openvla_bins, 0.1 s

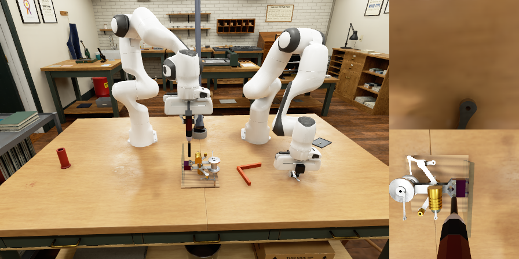R -24 -37 955, 0 90 44, -100 1 -2, 28. L 476 215 1064, 1 90 44, 100 1 -5, 18. Camera 674, -1 -90 -43

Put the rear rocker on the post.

128 128 128 128 128 128 0 127 128 127 128 128 128 38
